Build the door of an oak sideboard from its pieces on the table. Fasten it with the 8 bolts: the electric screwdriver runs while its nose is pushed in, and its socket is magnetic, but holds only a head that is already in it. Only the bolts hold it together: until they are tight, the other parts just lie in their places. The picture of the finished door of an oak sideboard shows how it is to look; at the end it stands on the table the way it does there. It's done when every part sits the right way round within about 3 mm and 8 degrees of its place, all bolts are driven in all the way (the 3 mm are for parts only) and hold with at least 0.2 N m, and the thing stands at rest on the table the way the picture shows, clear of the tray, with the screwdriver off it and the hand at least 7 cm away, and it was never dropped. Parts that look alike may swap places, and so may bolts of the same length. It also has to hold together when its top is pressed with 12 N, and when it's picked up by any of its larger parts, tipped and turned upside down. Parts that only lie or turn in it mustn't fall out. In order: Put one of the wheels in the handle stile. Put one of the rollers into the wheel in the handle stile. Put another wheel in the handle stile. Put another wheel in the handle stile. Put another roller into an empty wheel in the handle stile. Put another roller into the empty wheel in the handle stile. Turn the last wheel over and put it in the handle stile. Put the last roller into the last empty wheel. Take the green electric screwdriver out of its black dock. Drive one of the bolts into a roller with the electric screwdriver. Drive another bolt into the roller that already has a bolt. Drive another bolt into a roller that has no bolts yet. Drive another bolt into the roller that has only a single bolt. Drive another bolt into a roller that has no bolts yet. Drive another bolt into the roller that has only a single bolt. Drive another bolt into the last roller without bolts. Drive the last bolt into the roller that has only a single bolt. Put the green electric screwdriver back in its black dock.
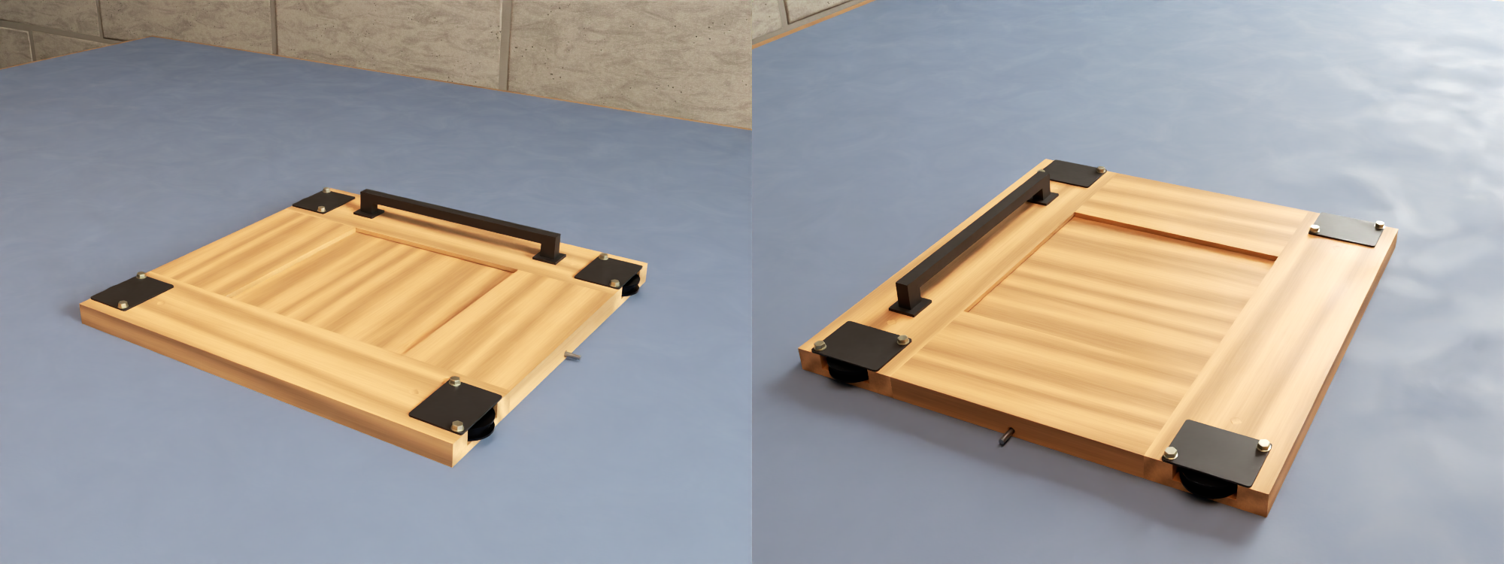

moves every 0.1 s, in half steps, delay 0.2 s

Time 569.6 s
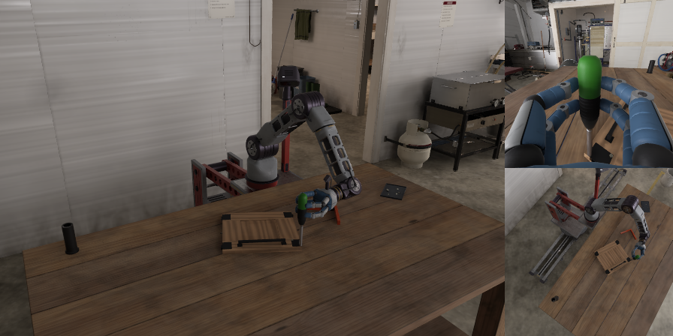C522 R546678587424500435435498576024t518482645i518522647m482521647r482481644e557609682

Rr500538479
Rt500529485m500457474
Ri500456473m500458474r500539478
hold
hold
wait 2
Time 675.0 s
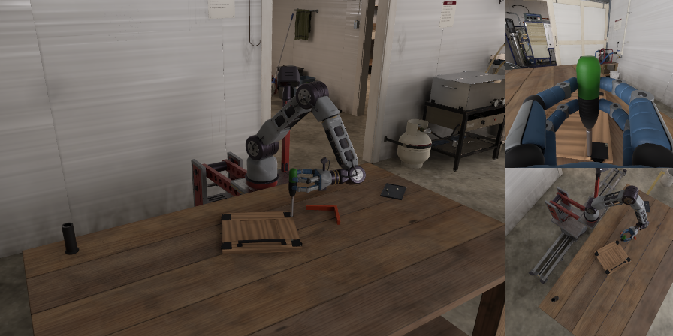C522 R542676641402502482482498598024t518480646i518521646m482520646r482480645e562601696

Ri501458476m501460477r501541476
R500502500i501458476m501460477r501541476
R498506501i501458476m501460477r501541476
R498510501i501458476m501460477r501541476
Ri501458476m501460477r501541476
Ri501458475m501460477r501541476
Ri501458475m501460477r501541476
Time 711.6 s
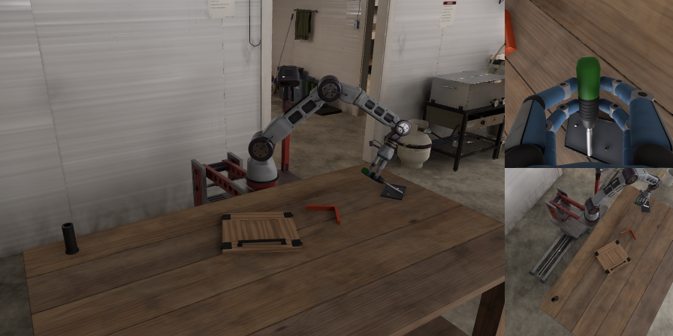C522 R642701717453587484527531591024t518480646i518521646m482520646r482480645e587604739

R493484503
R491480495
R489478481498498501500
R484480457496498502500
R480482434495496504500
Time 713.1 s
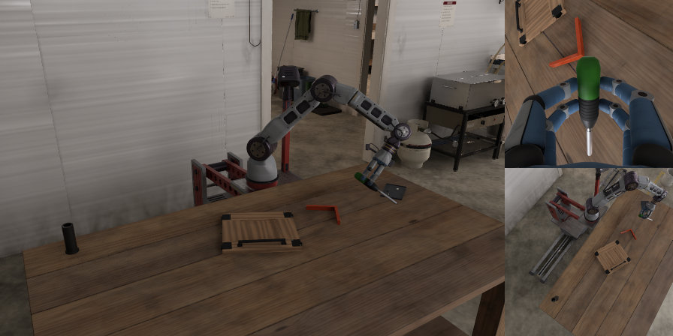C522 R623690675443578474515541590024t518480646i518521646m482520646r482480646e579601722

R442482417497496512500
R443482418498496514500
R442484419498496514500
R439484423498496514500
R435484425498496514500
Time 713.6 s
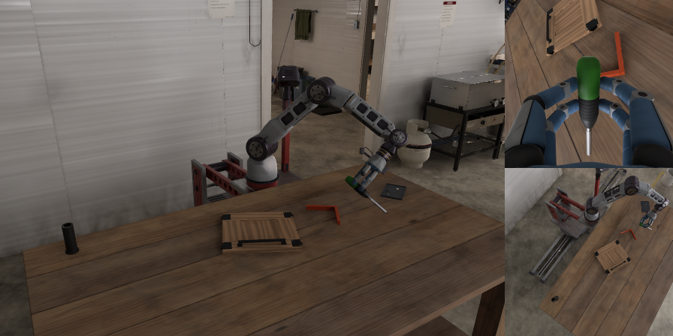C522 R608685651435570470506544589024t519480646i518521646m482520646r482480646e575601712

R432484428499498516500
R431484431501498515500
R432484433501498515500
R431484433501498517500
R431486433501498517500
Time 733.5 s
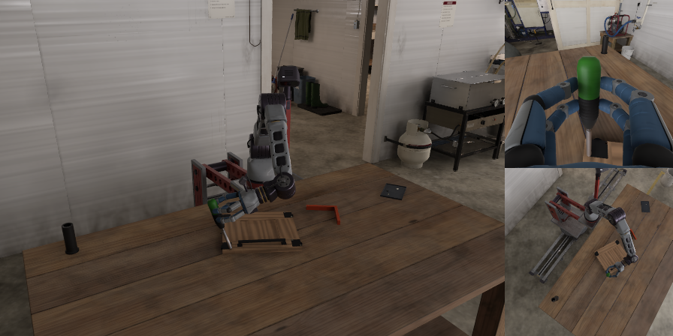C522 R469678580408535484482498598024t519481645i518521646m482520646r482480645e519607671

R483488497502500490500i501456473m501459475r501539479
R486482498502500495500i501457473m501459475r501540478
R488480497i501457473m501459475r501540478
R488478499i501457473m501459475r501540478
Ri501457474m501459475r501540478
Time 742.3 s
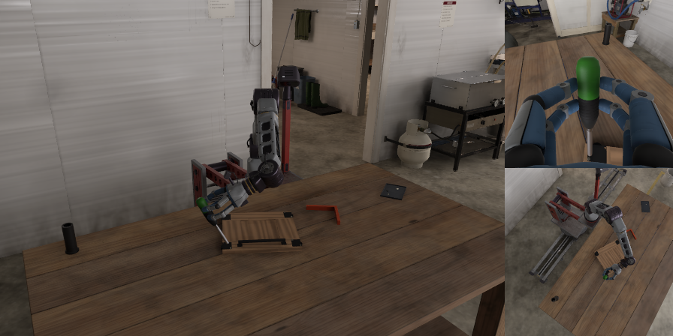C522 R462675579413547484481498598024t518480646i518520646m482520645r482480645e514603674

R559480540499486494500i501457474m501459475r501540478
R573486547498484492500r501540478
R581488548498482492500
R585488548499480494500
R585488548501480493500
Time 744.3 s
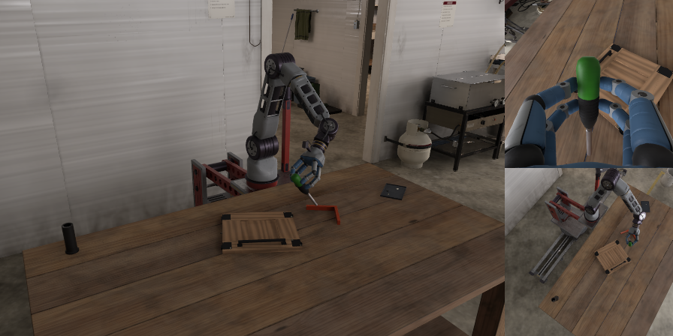C522 R548669623455564438425511566024t519480646i518520646m482520645r482480646e530576725

R595508546503480492500
R595508541504480494500
R595510541505480493500
R596516543505482493500
R596516543504482494500
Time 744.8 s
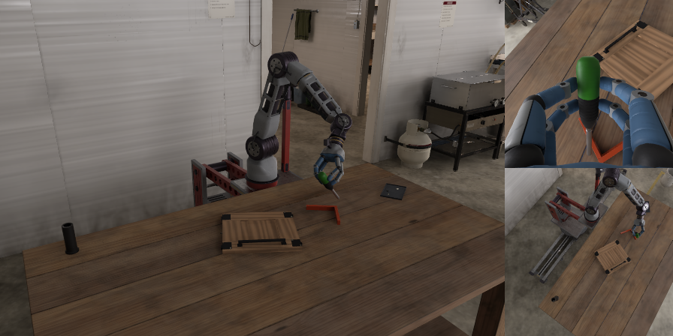C522 R575671635471568433416515552024t519480646i518520646m482520645r482480646e534575729

R598516542505480493500
R597516540505480491500
R595518541505482493500
R594518544505482493500
R593518546505482493500i501457474
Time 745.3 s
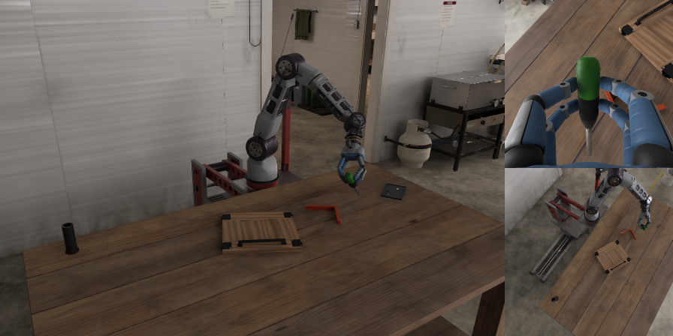C522 R602676646487572432409518537024t519480646i518520646m482520645r482480646e543578730

R592520545504482494500i501457474
R591522543505482496500i501457474
R587524543506484495500i501457474
R579526540506484495500i501457474
R567528534505486496500i501457474m501460476
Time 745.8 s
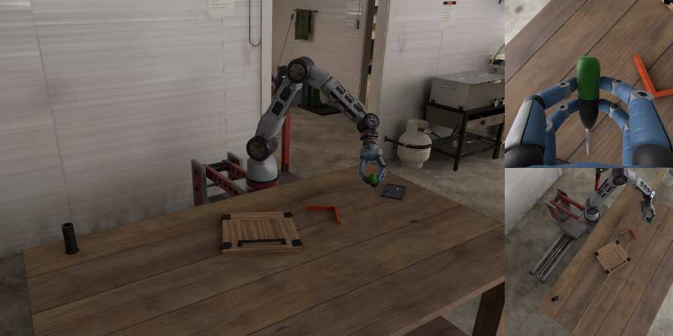C522 R627682658501575434405521523024t519480646i518520646m482520645r482480646e554582731

R553528528503490496500i501457474m501460476
R539526521503494496500i501457474m501460476
R520524515i501457474m501460476
R508518507i501457474m501460476
R502508504500498500500i501457474m501460476
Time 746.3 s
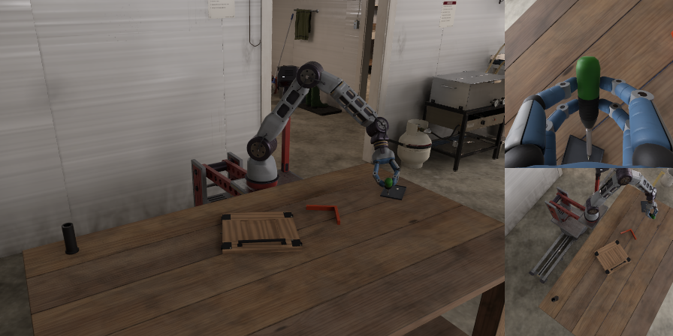C522 R645689666510578438404524514024t519480646i518520646m482520645r482480646e564587731

Ri501457474m501460476
Ri501457474m501460476
Ri501457474m501460476
Ri501457474m501460476
Ri501457474m501460476
Ri501457474m501460476
Ri501457474m501460476
Ri501457474m501460476
Ri501457474m501460476r501540477
Ri501457474m501460476r501540477
Ri501457474m501460476
Ri501457474m501460476r501540478
Ri501457474m501460476r501540478
Ri501457474m501460476r501540478
Ri501457474m501460476r501540477
Ri501457474m501460476r501540477
Ri501457474m501460476r501540477
Ri501457474m501460476r501540478
Ri501457474m501460476r501540478
Ri501457474m501460476r501540477
Ri501457474m501460476r501540477
Ri501457474m501460476r501540477
Ri501457474m501460476r501540477
Ri501457474m501460476r501540477
Ri501457474m501460476r501540477
Ri501457474m501460476r501540477
Ri501457474m501460476r501540477
Ri501457474m501460476r501540477
Ri501457474m501460476r501540477
Ri501457474m501460476r501540477
Ri501457474m501460476r501540477
Ri501457474m501460476r501540477
Ri501457474m501460476r501540477
Ri501457474m501460476r501540477
Ri501457474m501460476r501540477
R503500501500498500500i501457474m501460476r501540477
R511502504502492499500i501457474m501460476r501540477
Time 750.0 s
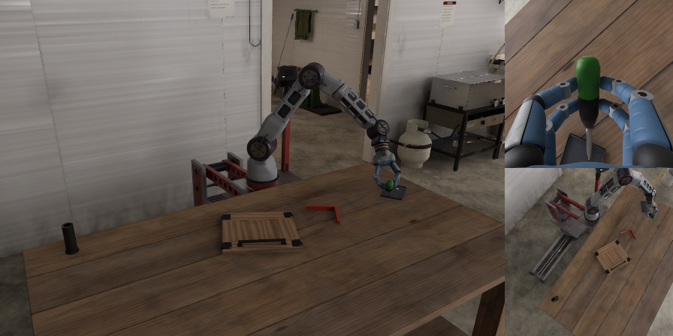C522 R646692667511578438404524513024t519480646i518520646m482520645r482480645e566588731

R514504507502488499500t499530485i501457474m501460476r501540477
R511504508i501457474m501460476r501540477
R504504509i501457474m501460476r501540477
R501502506i501457474m501460476r501540477
R500502504i501457474m501460476r501540477
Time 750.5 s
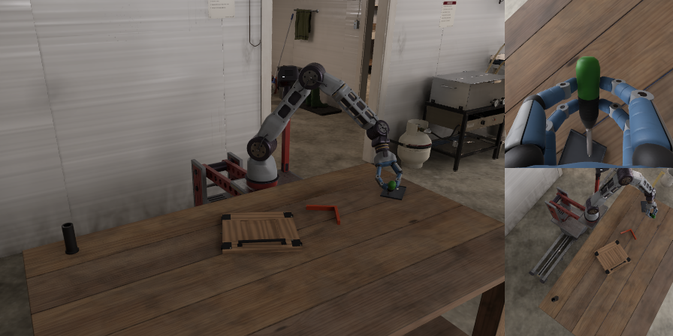C522 R648693668515578439403524507024t518480646i518520646m482520645r482480645e566588731

R500502504i501457474m501460476r501540478
R500502504i501457474m501460476r501540478
R502500508i501457474m501460476r501540477
R502500513500502500500i501457474m501460476r501540477
R504500518500504500500i501457473m501460476r501540477
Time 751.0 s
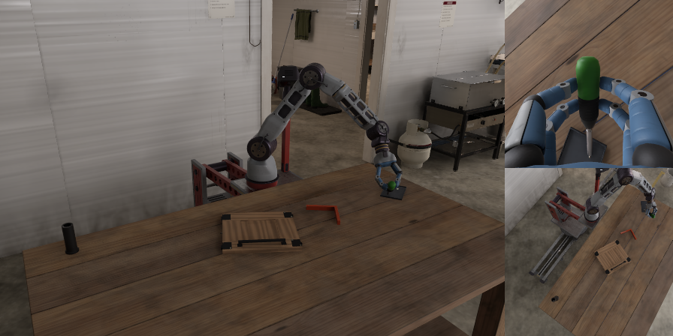C522 R648694670515578439403524507024t518480646i518520646m482520645r482480645e567588732

R506500522500506500500i501457473m501460476r501540477
R509498523500506500500i501457473m501460476r501540477
R509498523500506500500i501458474m501460476r501540477
R509498524500504500500i501458474m501460476r501540477
R509498524500504500500i501458474m501460476r501540477
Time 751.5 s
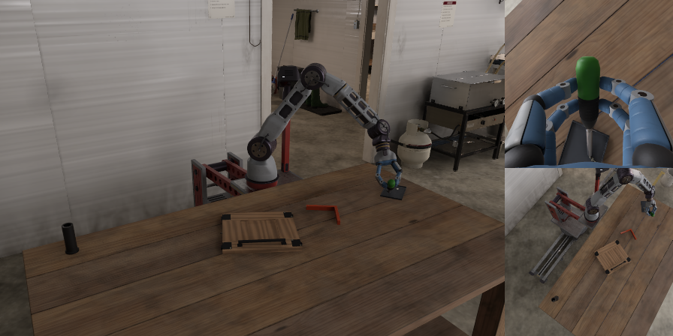C522 R650694675512578439404524511024t518480646i518520646m482520645r482480645e568589734

R509498524500506500500i501458474m501460476r501540477
R509498524500506500500i501458474m501460476r501540477
R511500523500504500500i501458474m501460476r501540477
R513500523500504500500i501458474m501460476r501540477
R510500522500506500500i501458474m501460476r501540477
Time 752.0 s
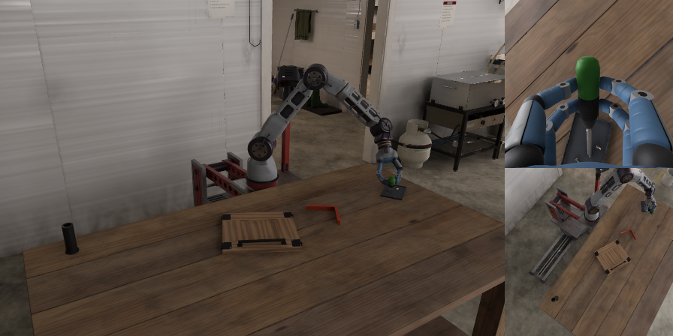C522 R653694682509578438404524516024t518480646i518520646m482520645r482480645e571590737

R509500524500506500500i501458474m501460476r501540477
R509500524500504500500t501530484i501458474m501460476r501540477
R509500524500504500500i501458474m501460476r501540477
R509500524498506501500i501458474m501460476r501540477
R509500523r501540477
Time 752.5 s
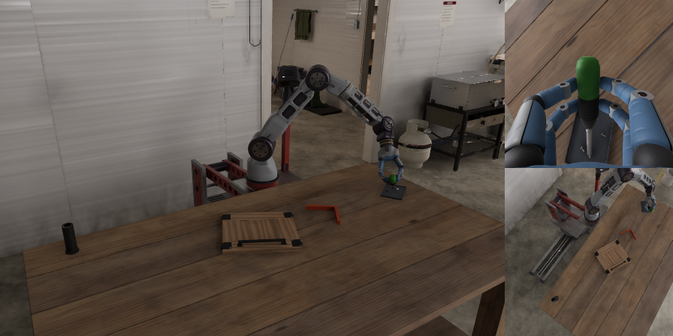C522 R655694688507578438405524520024t518480646i518520646m482520645r482480645e573592739

R506498517500504500500i501457474r501540477
R503498512i501457474m501460477r501540477
R501500506500502500500i501458474m501460477r501540477
Ri501457474m501460477r501540477
Ri501457474m501460477r501540477
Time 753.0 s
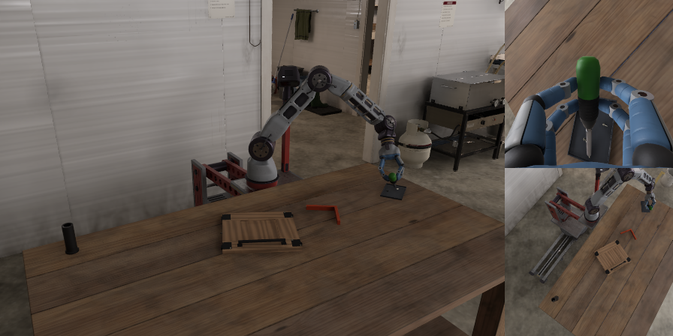C522 R657694692504578438406524523024t519480646i518520646m482520645r482480645e576593742

Ri501457474m501460477r501540477
Ri501457474m501460477r501540477
R500498500i501457474m501460477r501540477
Ri501457474m501460477r501540477
Ri501457474m501460477r501540477
Ri501458474m501460477r501540477
Ri501458474m501460477r501540477
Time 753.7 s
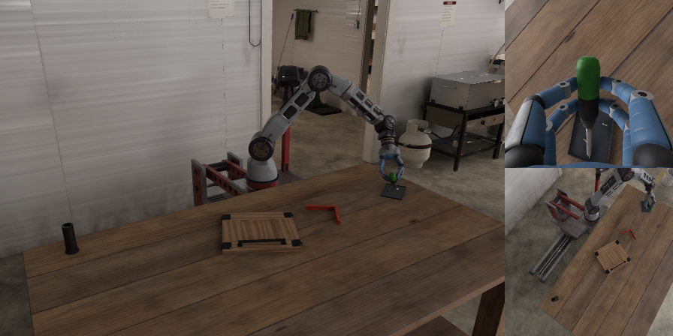C522 R657694692504578438406524524024t519480646i518520646m482520645r482480645e576593742

Ri501457474m501460477r501540477
Ri501457474m501460477r501540477
Ri501457474m501460477r501540477
Rt499530484i501458474m501460477r501540477
Ri501458474m501460477r501540477
Ri501458474m501460477r501540477
Ri501458474m501460477r501540477
Ri501458474m501460477r501540477
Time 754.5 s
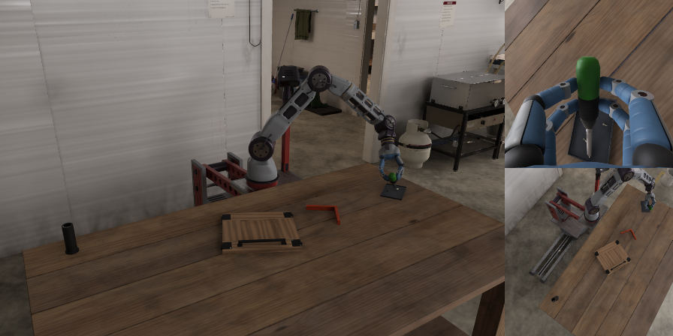C522 R657694692504578438406524524024t518480646i518520646m482520645r482480645e576593742

Ri501458474m501460477r501540477
Ri501458474m501460477r501540477
Ri501458474m501460477r501540477
Ri501458474m501460477r501540477
Ri501458474m501460477r501540477
Ri501458474m501460477r501540477
Ri501458474m501460477r501540477
Ri501458474m501460477r501540477
Ri501458474m501460477r501540477
Ri501458474m501460477r501540477
Ri501458474m501460477r501540477
Ri501458474m501460477r501540477
Ri501458474m501460477r501540477
Ri501458474m501460477r501540477
Ri501458474m501460477r501540477
Rm501460477r501540477
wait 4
R501500502
R503500505
R503498507
R503498505t501531484
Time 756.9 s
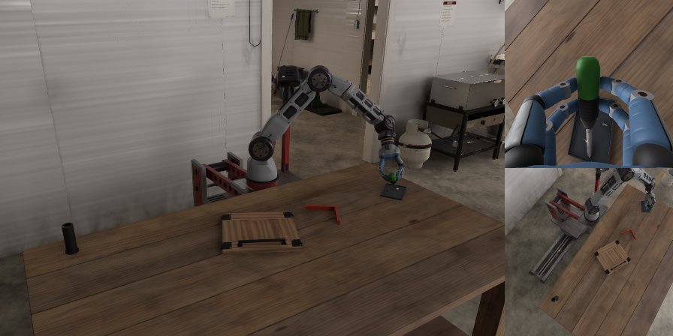C522 R657694692504578438406524524024t518480646i518520646m482520645r482480645e576593742

R502502504
R500504500504500498500
R497510495509500496500
R494516492514500493500
R493518490516500492500
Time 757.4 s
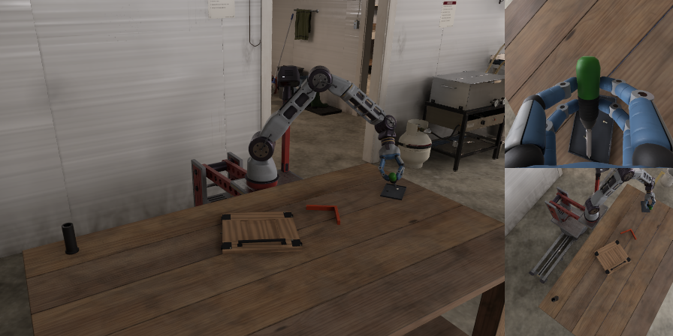C522 R658694694504578438406524524024t519480646i518520646m482520645r482480645e576593742

R495518489516500492500t499530484
R496520491516500492500
R495518494516500492500
R497510499511500495500
hold
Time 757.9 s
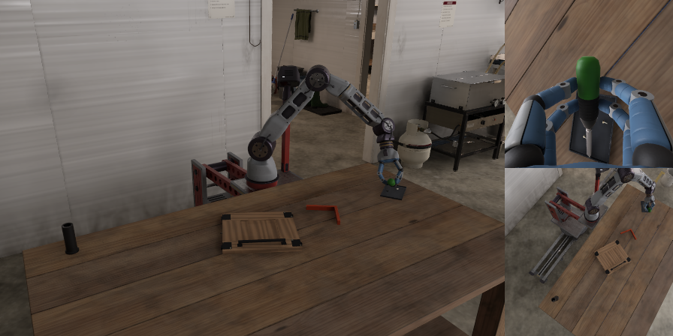C522 R656700691510586450408527528024t518480646i518520646m482520645r482480645e573592737

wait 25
Rm500460478
hold
hold
Rm500460477
hold
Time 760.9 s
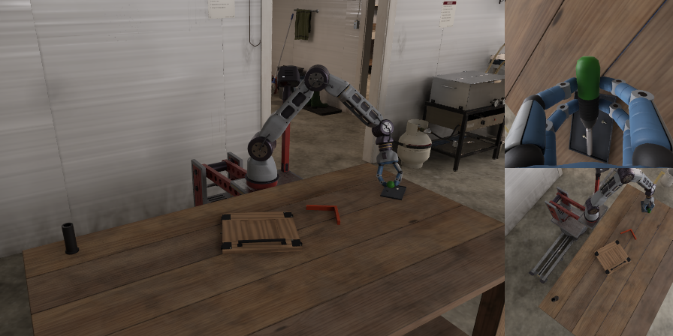C522 R656701690512588454409528529024t518480646i518520646m482520645r482480645e572591736

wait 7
Ri500458475
hold
hold
hold
hold
R500496500
R499492498
R498486496
R494480492t501531484
R485478487
R473478482498502501500
R455476475495506504500
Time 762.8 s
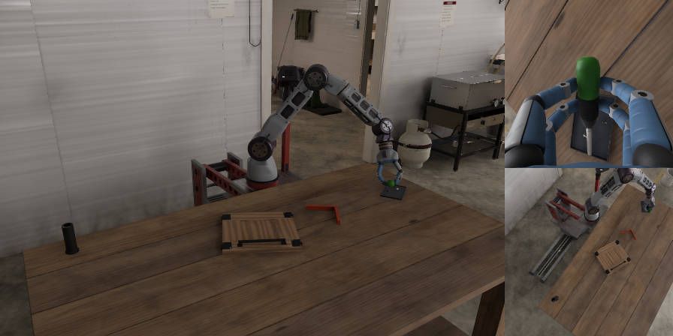C522 R655699689512588454408528529024t518480646i518520646m482520645r482480645e571590736

R436474468492508506500r500540476
R422476462488510508500
R412476460488512508500
R408474460489512510500
R408474460487512511500
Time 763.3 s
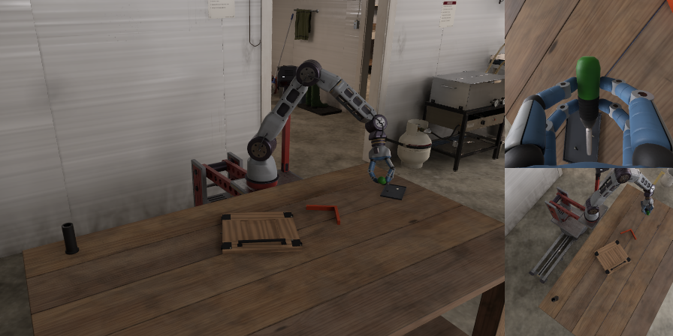C522 R641693682506586449409526533024t519480646i518520646m482520645r482480645e562585736

R409476459487514511500
R409478459487514511500
R409478459487512511500
R409480459490512511500
R411480458490514511500
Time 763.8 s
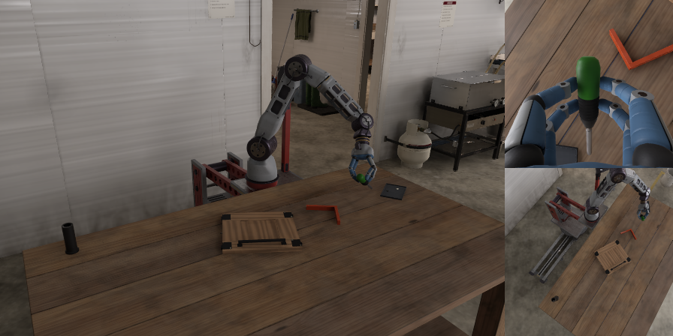C522 R618687672494580441411523540024t519480646i518520646m482520645r482480645e549579735

R415482456488514512500
R417480456488514512500
R418482457490514511500
R417482460490514511500
R417484462488514512500
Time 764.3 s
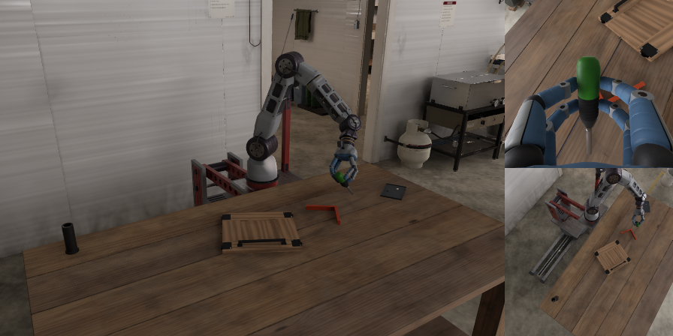C522 R593681660479572434414518548024t519480646i518520646m482520645r482480645e540576735

R417486462489514514500
R421484460491514513500t499531484
R423484459490514511500
R424484461490514511500
R423486459491514513500
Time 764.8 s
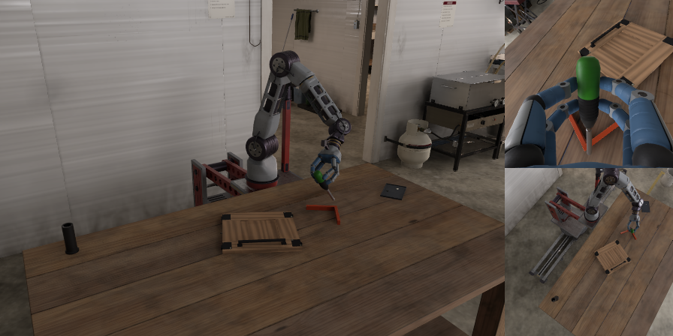C522 R570677650463563432419513557024t519480646i518520646m482520645r482480645e535575733

R424488457492514515500
R424490457491514513500
R425490458491514513500
R425492458492514515500
R426492456492514515500
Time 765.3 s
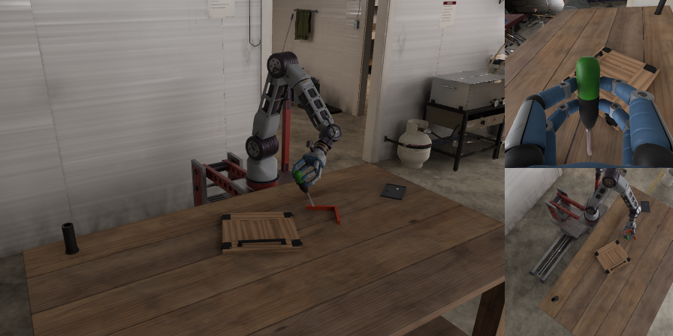C522 R547673637446551433426509567024t518480646i518520646m482520645r482480645e532575728

R425492454493514512500
R427492453493514512500
R427494455492514515500r500540477
R427496455493514514500
R428496452493516514500
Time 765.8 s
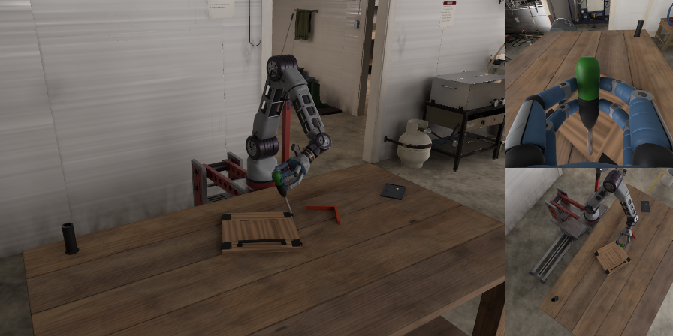C522 R525670626432539438435505576024t518480646i518520646m482520645r482480645e532578719

R428496452493516514500
R429496454493514514500
R429496454493514514500
R430498451494514516500
R431500449494514516500
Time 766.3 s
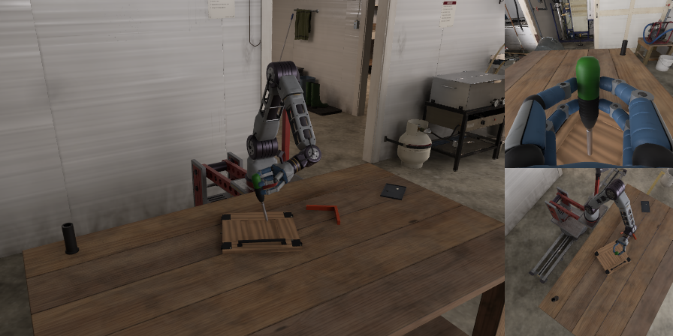C522 R505669614419526447445502584024t518480646i518520646m482520645r482480645e530583706

R433502448494514516500
R436504449495514513500
R441506451497514512500
R447508454497512512500
R458512463496510511500t501531484
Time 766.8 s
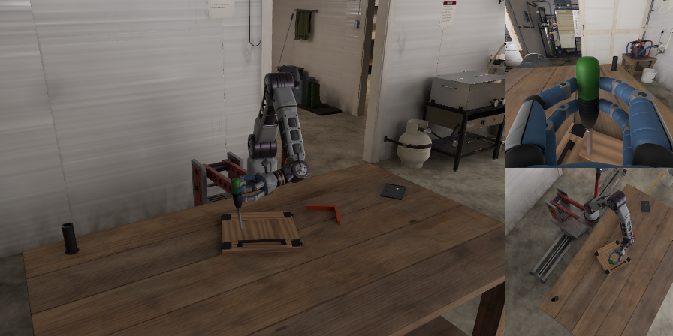C522 R486669601410512458457499590023t518480646i518520646m482520645r482480645e526591689

R467514472497506508500
R481518483498504505500
R492518493
R499510498
hold
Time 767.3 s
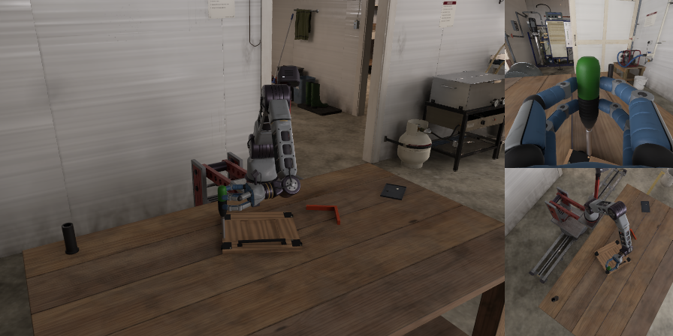C522 R475672592406503465465498594023t519481646i518520646m482520645r482480645e523601677

R501500502
hold
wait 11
Rt499531484
hold
hold
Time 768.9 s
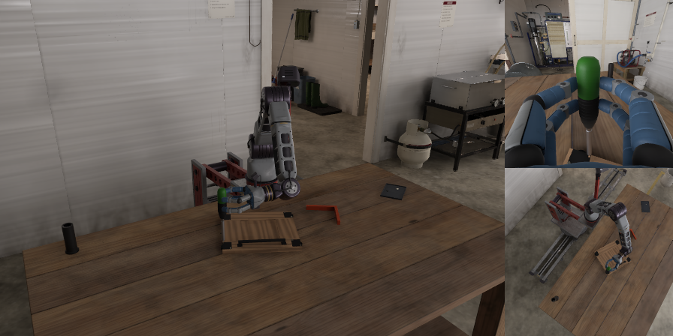C522 R475674592406503465465498594023t519481646i518520646m482520645r482480645e523602676

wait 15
Rm500460478
hold
R500500500
R502502499
R502502499
R500502500
R500502500
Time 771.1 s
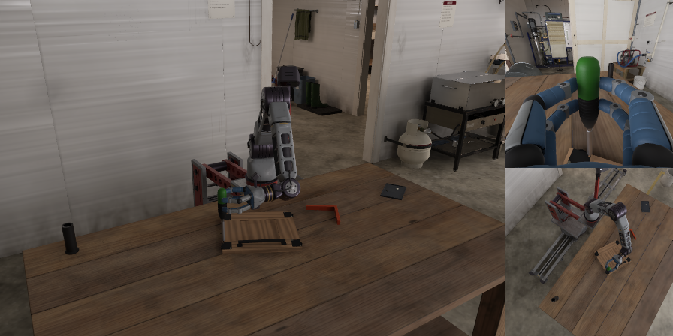C522 R475674592406503465465498594023t518480646i518520646m482520645r482480645e523602676

R501504502
hold
R498502501
Rt501531484
R500502500
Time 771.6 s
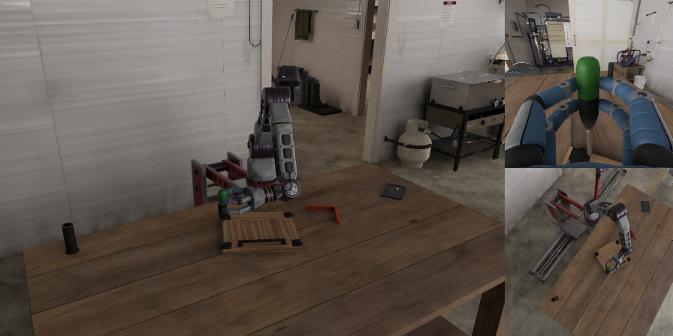C522 R475675592406503465465498594023t518480646i518520646m482520645r482480645e523602675

R500502500
R500504500
hold
R501502502
R500500500
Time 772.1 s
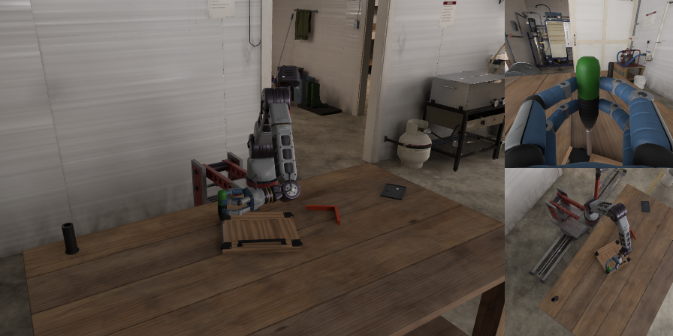C522 R475676592406503465465498594023t519481646i518520646m482520645r482480645e523603675

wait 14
Rt499531483
hold
hold
hold
hold
hold
hold
hold
hold
hold
hold
hold
hold
hold
R500498500
R500496500
hold
hold
hold
